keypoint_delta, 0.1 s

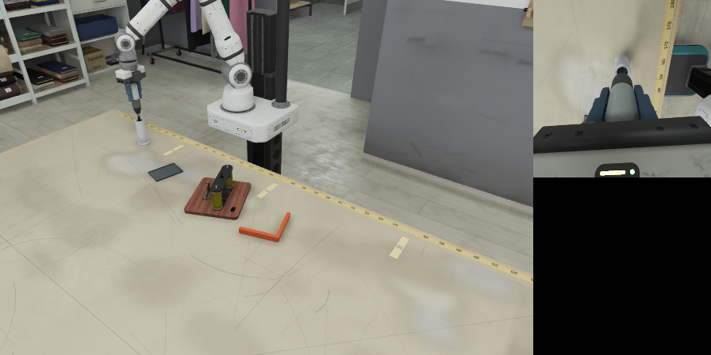R -540 627 1537, 0 100 0, 53 0 85, 34. Base. Camera 844, 0 55 83, 100 0 0

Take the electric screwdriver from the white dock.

R501451498518499528482499470
